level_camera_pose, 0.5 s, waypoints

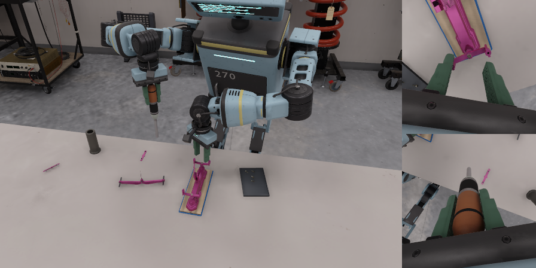R -173 556 950, 1 100 -1, -91 1 -42, 30. L 2 756 880, 1 100 0, -67 0 75, 42. Base. Camera 861, 0 60 80, 100 0 0
R457639487501600499409501458030 L500689470501600500433500575042 B500500500

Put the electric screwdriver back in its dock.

R410640501501600499409501458000
